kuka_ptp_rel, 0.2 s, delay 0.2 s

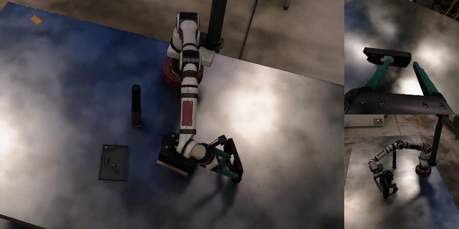R joints -16 66 55 16 93 30, 437 292 95, -35 61 -71, 86 51 1, 67. Camera 1371 277 1568, -59 -13 -80, -29 96 5

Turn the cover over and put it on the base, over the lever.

PTP_REL {A1 -3.07, A2 -4.86, A3 3.03, A4 -5.49, A5 -3.12, A6 1.26}
